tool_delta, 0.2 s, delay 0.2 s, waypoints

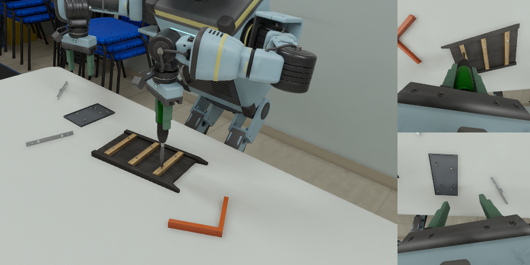R -365 559 1351, 1 100 0, -92 1 40, 70. L -53 530 964, 0 100 0, -52 0 85, 31. Base. Camera 1461, 4 50 87, 100 -8 0

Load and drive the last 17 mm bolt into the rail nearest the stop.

R500500500 L499500504499499500469
